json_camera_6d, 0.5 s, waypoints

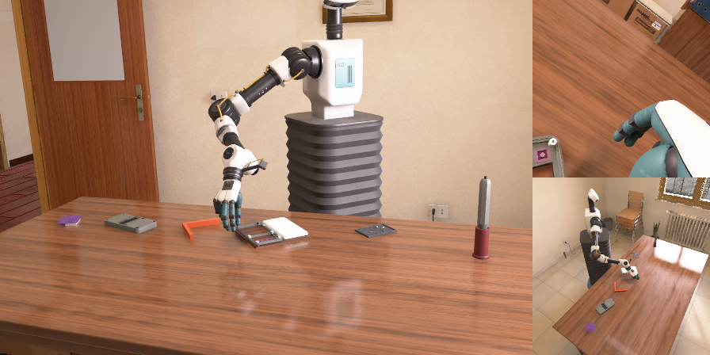R -99 145 1781, 11 98 17, -32 19 -93, 45, tips 15 22 125, 23 81 128, 6 82 125, -10 40 63, -21 39 57. Base. Camera 653, -4 -97 -25
{"arm": {"position": [-0.099, 0.145, 1.781], "rotation": [0.943, -0.044, -0.330, -0.316, 0.195, -0.929], "gripper": 0.045, "thumb": [0.015, 0.022, 0.125], "index": [0.023, 0.081, 0.128], "middle": [0.006, 0.082, 0.125], "ring": [-0.010, 0.040, 0.063], "little": [-0.021, 0.039, 0.057]}, "base": [0.000, 0.000, 0.000]}

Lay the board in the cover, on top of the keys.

{"arm": {"position": [-0.174, 0.143, 1.785], "rotation": [0.633, 0.130, -0.764, -0.773, 0.156, -0.614], "gripper": 0.084, "thumb": [0.015, -0.003, 0.124], "index": [0.024, 0.096, 0.125], "middle": [0.006, 0.096, 0.125], "ring": [-0.010, 0.040, 0.065], "little": [-0.021, 0.039, 0.060]}, "base": [0.000, 0.000, 0.000]}
